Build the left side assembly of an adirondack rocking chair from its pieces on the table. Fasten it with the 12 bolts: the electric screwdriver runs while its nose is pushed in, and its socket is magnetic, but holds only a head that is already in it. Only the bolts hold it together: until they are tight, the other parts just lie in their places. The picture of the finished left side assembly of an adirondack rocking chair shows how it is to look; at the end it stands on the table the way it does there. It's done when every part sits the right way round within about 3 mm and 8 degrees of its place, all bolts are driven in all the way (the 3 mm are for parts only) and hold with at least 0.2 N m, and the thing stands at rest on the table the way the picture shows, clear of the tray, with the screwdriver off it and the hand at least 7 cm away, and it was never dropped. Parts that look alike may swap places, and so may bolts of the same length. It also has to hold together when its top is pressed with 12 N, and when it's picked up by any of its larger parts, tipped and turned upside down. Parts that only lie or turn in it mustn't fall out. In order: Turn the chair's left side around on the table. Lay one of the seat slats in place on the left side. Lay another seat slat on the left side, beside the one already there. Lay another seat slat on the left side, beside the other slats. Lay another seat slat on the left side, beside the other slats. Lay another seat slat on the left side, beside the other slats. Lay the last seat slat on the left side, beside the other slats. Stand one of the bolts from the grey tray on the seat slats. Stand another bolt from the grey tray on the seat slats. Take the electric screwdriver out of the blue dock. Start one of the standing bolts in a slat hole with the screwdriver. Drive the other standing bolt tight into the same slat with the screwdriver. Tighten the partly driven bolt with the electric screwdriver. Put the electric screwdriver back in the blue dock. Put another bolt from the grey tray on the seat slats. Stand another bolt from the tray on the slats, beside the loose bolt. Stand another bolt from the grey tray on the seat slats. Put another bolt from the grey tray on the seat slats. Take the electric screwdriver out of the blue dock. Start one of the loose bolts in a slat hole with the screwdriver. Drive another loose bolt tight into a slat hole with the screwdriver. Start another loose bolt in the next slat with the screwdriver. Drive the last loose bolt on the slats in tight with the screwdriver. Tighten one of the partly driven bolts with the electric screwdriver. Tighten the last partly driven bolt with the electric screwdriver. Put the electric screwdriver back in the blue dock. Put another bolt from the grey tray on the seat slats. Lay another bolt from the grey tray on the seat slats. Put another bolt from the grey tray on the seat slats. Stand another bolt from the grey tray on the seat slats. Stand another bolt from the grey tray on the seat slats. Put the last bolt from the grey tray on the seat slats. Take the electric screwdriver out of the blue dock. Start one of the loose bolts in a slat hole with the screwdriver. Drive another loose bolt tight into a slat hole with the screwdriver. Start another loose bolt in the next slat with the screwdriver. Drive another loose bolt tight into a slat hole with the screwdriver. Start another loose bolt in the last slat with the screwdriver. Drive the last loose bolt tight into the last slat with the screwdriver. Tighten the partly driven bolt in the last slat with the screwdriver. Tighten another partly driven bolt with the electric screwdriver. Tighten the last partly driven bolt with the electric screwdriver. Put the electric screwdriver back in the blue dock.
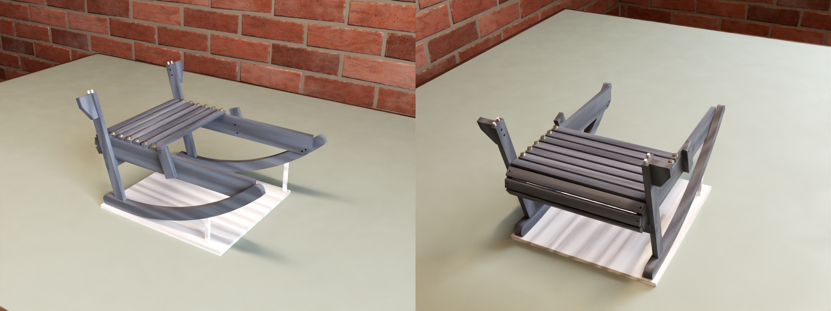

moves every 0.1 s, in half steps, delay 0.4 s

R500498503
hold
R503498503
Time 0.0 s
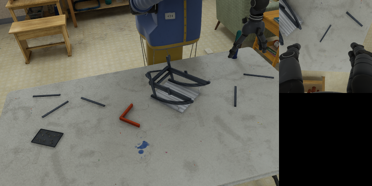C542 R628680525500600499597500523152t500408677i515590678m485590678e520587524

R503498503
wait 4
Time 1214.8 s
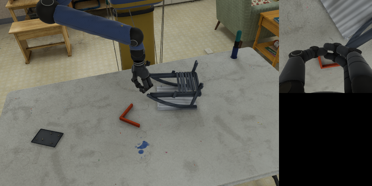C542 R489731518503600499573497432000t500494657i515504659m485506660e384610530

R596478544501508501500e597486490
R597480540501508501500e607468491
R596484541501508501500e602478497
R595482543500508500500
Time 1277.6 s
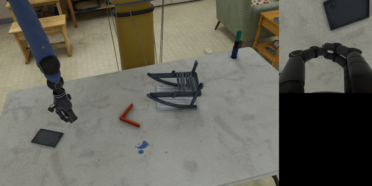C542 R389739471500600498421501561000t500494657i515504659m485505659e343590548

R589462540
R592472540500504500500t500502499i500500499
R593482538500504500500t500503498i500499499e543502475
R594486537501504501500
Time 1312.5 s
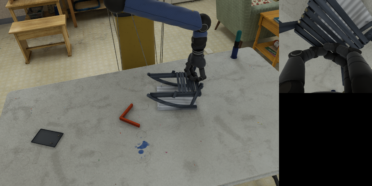C542 R565727529500600499440501580000t500494657i515503658m485505659e465601529

hold
hold
hold
Rt500502499m500498499
Rt500501500i500501500m500499499
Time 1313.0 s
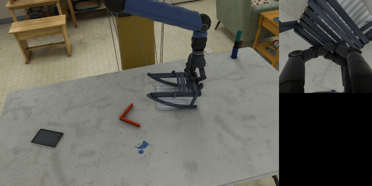C542 R565727529500600499440501580000t500494657i515503658m485505659e465601529

Rt500500501i500501501m500499500
Rm500499500
Rt500499500i500501501m500500499
Rt500497501i500504501m500503500
Rt500494501i500508501m500506500
Rt500493501i500508501m500507501
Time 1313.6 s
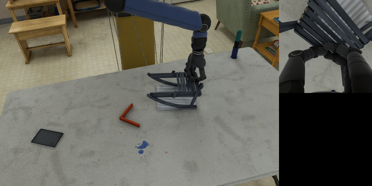C542 R565727529500600499440501580000t500493658i515504659m485506660e465601529

Rm500505500
Ri500503500
Rm500501500
hold
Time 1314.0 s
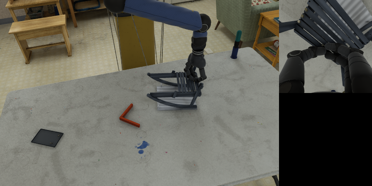C542 R565727529500600499440501580000t500489659i515509660m485510660e465601529

hold
hold
hold
R501494501
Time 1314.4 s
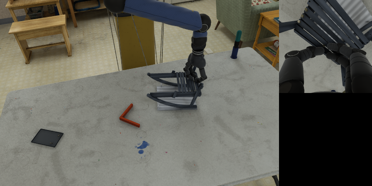C542 R565727529500600499440501580005t500485659i515513660m485513660e465601529

R501490501
R501484501
R501478501
R501474501
R501476501
R500482503
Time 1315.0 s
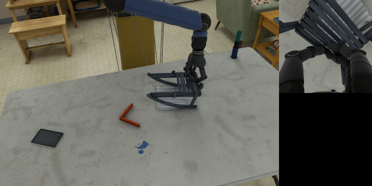C542 R565725529500600499440501580006t500485659i515514660m485513660e465601529

R500488503
hold
hold
hold
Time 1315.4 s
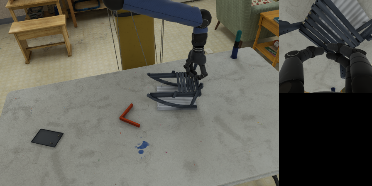C542 R565721529500600498440501580006t500485659i515514660m485513660e464598528

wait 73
R494498500500504500500
R487500496500506500500
R471500489501510499500
R454500484501516499500
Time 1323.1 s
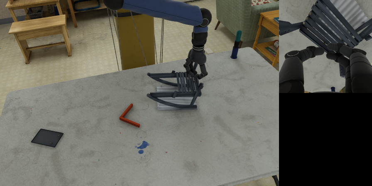C542 R565720529500600499440501580006t500485659i515514660m485513660e464597528

R434500476500524500500e443494485
R421500470501530501500e439470483
R414498463501532501500
R410496459503534500500
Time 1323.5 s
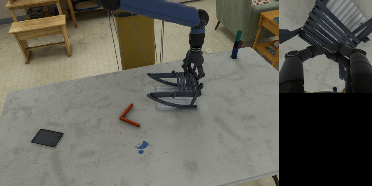C542 R560720527500600499446501584006t500485659i515514660m485513660e460598527

R406498460503534500500e406504488
R401496459501536501500
R407496462501536501500
R408498463501534501500
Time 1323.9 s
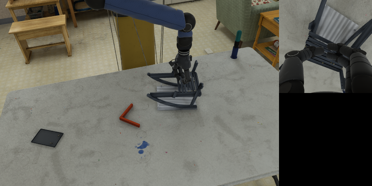C542 R542720519500600500465500594006t500485659i515514660m485513660e445594524

R411498463501534501500
R410500461501534501500t500498500i500501500m500502500e417502504
R406500460501536501500t500490500i500510500m500510500
R406496460503536500500t500488500i500512500m500512500
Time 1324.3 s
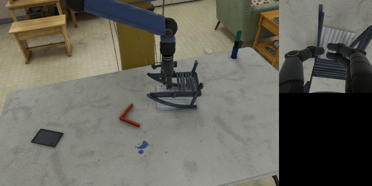C542 R521720510501600501492499600006t500485659i515514660m485513660e424594522

R406494460501534499500
R404498462500534500500e421498516
R407496462501536501500
R410494461501536501500
